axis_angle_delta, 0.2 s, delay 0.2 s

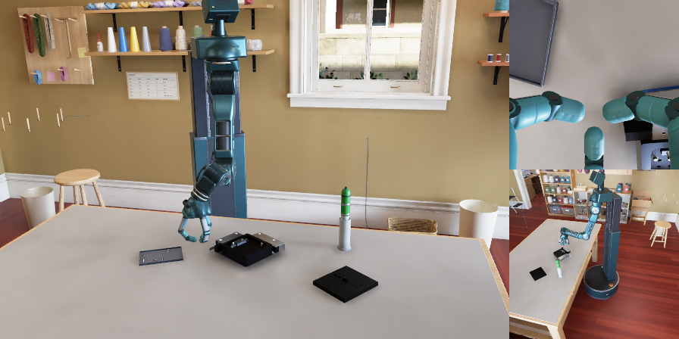R 452 -186 812, 16 0 -99, 23 97 4, 20, tips 0 -18 137, 15 9 137, -16 9 136. Base. Camera 1950 -385 1548, -92 25 -30, 27 96 -3

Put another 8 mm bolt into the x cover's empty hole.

position: 0.2 -9.1 -0.9; rotation: 0.05 -0.14 -0.99 25.9; gripper: 2.0; thumb: 0.0 0.0 0.0; index: 0.0 0.0 0.0; middle: 0.0 0.0 0.0
base: 0.0 0.0 0.0
